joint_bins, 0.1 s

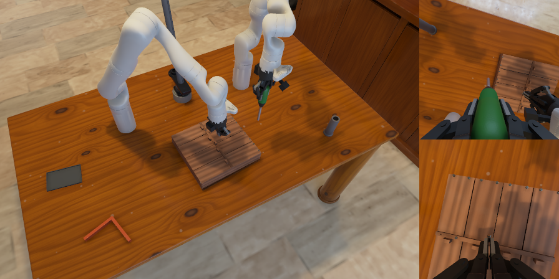R joints 34 33 -9 98 -8 48 68, 383 17 892, -10 15 -98, 97 25 -6, 2. L joints -14 13 -42 95 8 76 -45, 408 198 1073, 0 -1 -100, 27 -96 1, 37. Camera 1078 -391 1966, -51 27 -82, 45 89 1

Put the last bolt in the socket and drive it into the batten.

112 131 118 130 118 126 147 0 139 131 128 125 130 129 111 0
